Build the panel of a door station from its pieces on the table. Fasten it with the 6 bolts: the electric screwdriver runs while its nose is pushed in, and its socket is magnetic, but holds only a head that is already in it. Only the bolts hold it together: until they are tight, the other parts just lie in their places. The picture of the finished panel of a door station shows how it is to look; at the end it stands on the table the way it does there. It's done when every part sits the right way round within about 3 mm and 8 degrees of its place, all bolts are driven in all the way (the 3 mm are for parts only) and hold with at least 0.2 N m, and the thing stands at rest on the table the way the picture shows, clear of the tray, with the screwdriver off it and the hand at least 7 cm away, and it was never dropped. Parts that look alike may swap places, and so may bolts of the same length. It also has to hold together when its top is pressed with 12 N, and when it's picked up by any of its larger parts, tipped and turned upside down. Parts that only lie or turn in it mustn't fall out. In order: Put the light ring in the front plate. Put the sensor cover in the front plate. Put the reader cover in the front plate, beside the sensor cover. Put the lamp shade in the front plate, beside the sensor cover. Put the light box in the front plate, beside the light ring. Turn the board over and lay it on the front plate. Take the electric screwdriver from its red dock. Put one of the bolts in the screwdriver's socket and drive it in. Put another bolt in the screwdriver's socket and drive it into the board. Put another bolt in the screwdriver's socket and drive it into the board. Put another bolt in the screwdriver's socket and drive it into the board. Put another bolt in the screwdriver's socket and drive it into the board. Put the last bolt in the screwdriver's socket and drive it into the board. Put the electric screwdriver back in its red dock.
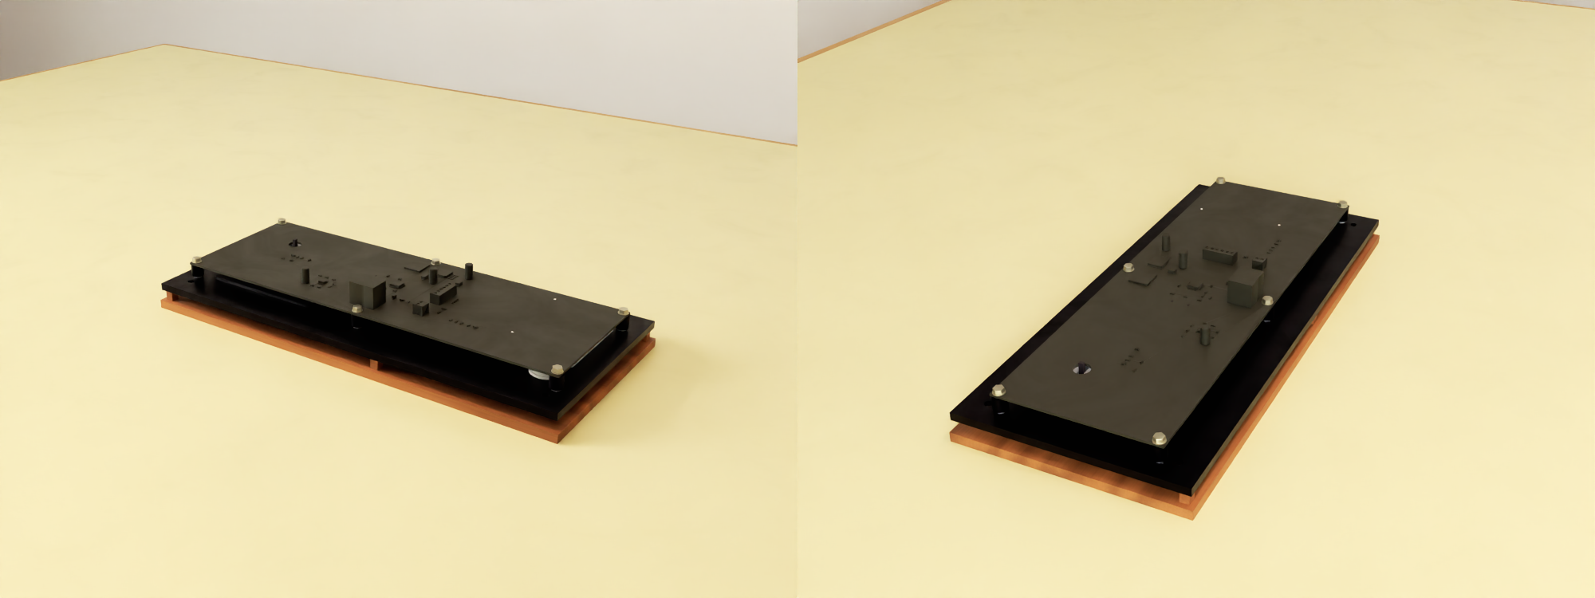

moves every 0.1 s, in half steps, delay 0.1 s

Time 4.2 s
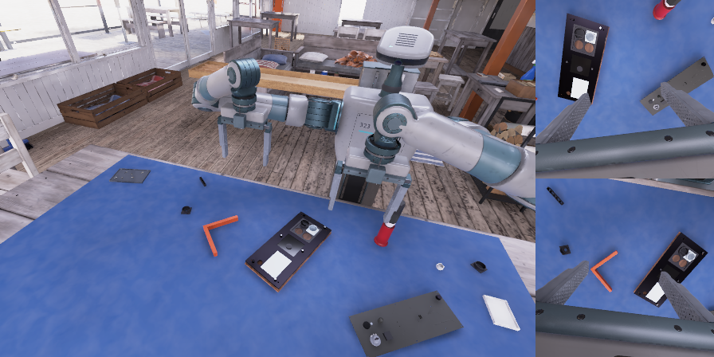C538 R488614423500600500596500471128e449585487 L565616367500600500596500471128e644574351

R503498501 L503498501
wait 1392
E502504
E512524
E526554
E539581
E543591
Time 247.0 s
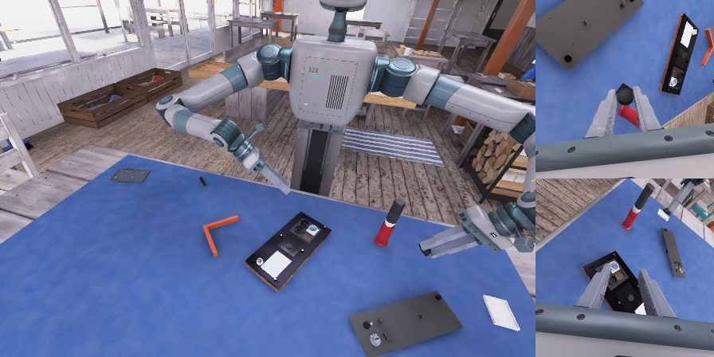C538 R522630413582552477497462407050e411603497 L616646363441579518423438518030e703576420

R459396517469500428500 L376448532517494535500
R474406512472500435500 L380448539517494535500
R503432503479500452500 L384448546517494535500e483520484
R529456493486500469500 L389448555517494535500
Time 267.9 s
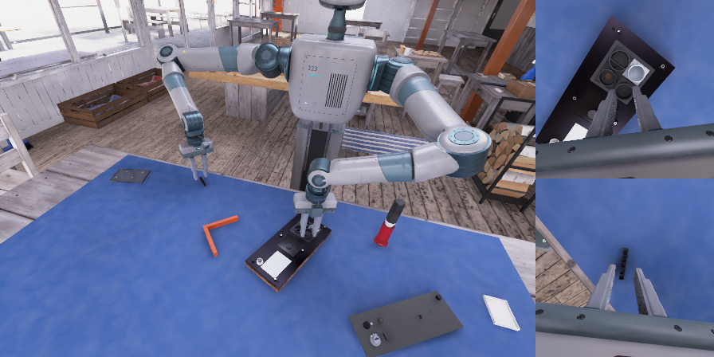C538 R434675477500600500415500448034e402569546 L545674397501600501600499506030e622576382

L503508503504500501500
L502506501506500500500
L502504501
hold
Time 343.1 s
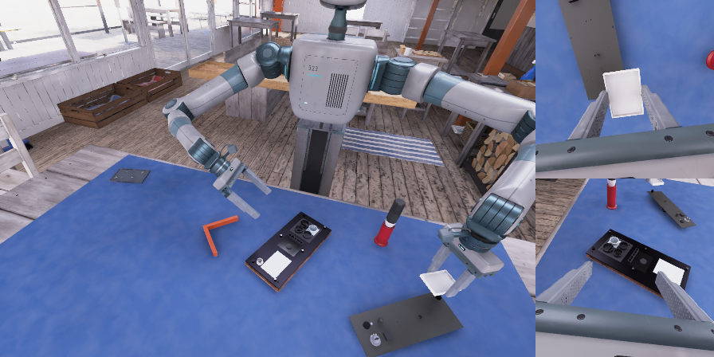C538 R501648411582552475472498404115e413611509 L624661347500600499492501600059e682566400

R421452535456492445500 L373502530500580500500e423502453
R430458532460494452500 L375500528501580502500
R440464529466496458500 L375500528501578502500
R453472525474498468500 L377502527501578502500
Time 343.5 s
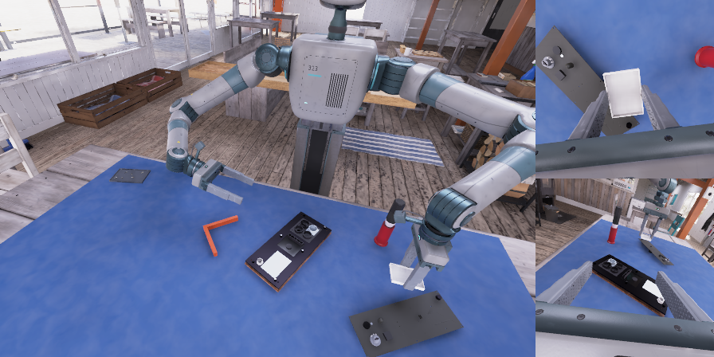C538 R488640416594518471474482405115e416618521 L602661351500600499539500592059e669567392

R466478519480500477500 L377504527500580500500
R479484513486500483500 L375502528500580500500
R488490508 L375502528498580501500e393504466
L373500529499580502500
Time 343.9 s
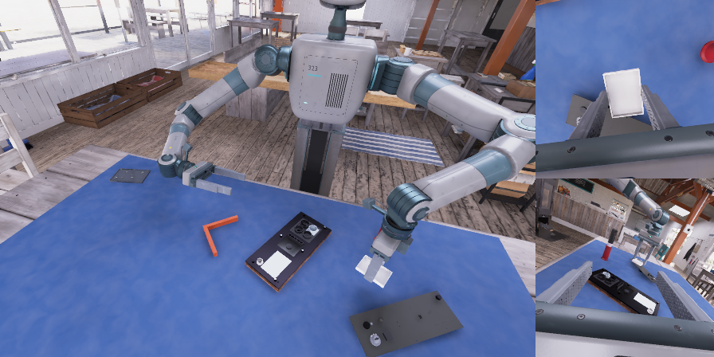C538 R482636419595502470472475408115e419621524 L580662356500600500577500564059e652568385

L375502528499580502500
L376502525500578500500
L376502525500578500500
L376502525498580501500
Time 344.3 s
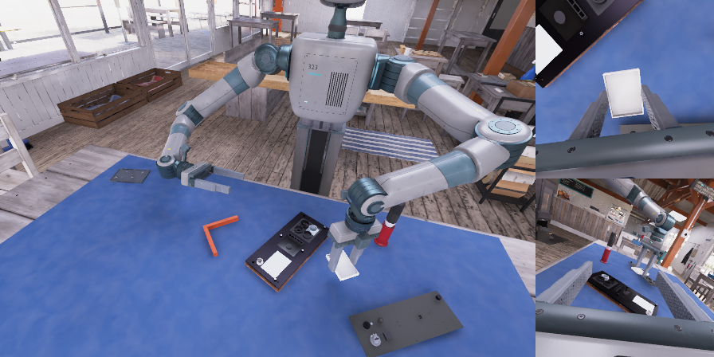C538 R481636420596500470471474408115e419621524 L558663360500600499598500521059e633569382

L376502525499580502500
L379502527499580502500
L379504527498578501500
L387504526498574501500
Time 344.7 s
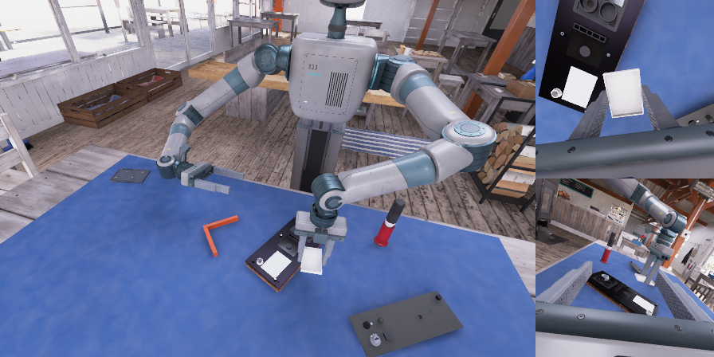C538 R481636420596500470472475408115e419621524 L536664364499600500596500473059e614571381

L396504523498568501500
L420514518498554501500
L443530513500538500500
L467538508501522502500
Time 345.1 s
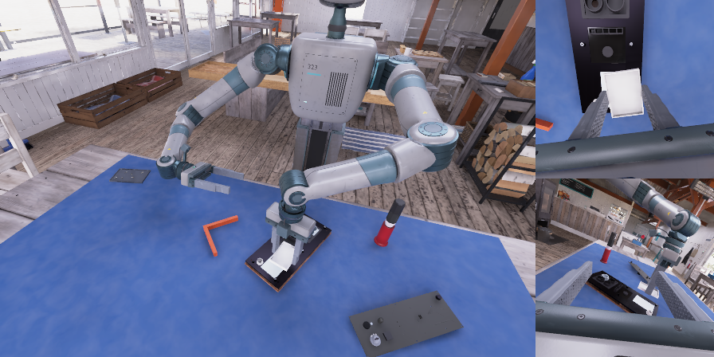C538 R481636420596500470472475408115e419621524 L519666368500600499579500439059e598574384

L485536505
L496524501499504502500
hold
hold
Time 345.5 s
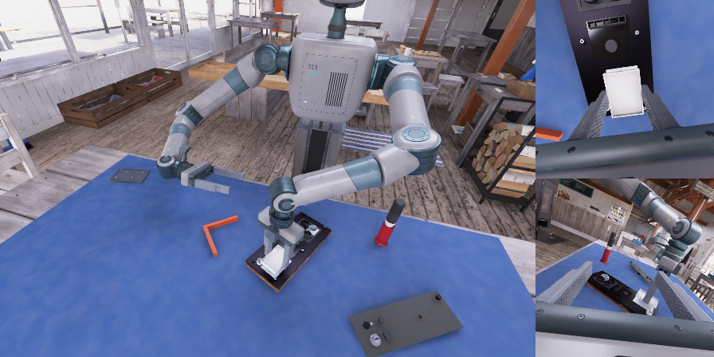C538 R481636419596501470472475408115e419621524 L515672368499600500575501434059e596578385

hold
hold
hold
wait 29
L503506503499500498500
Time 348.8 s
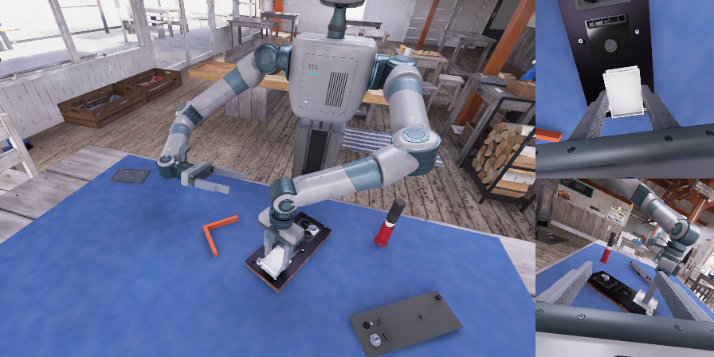C538 R481636420596500470472475408115e419621524 L515672368499600499575500434059e596578385

L505516503
L505520503
L504516501
L502512501
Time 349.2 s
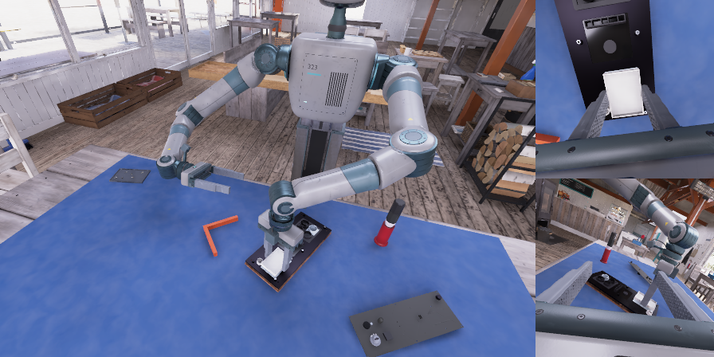C538 R481636420596500470471475408115e419621524 L516675369500600499575500434059e595579386

L502510501
L501508502
L501504502
L501502502
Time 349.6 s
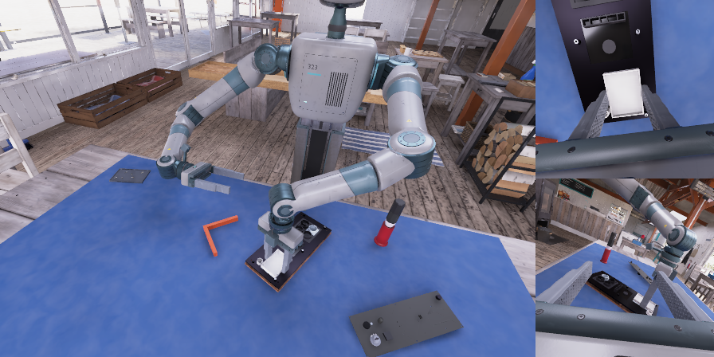C538 R481636420596500470472475408115e419621524 L516677369500600499575500434059e594581386

hold
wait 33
L502498501498500501509
hold
hold
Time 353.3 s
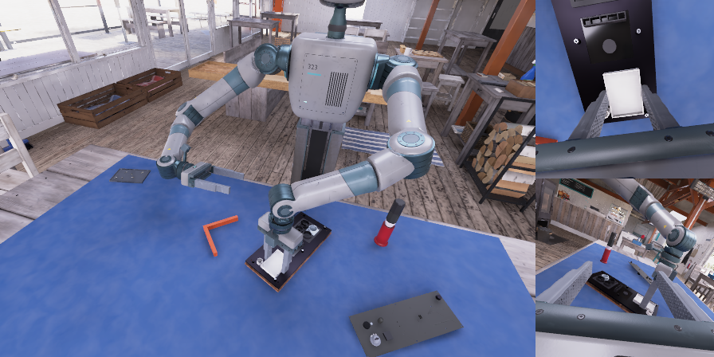C538 R481636420596500470472475408115e419621524 L516677369500600499575500434068e595581386

L502498501
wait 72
L502494501
L502484501
L504462501500498500500
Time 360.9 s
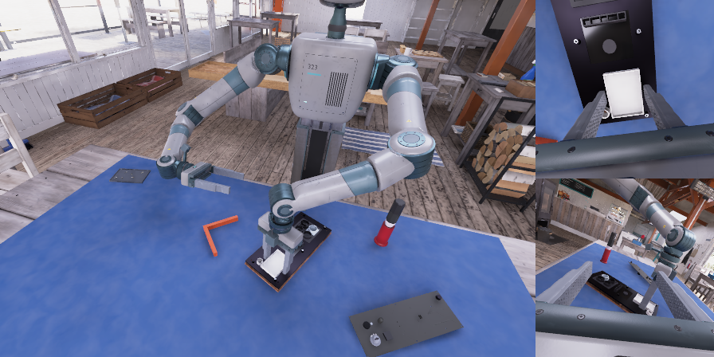C538 R481636420596500470472475408115e419621524 L516677369500600499575499434068e595580386

L513446496502490499500
L537440484502472501500
L566448471504450499500
L590468460504430499500
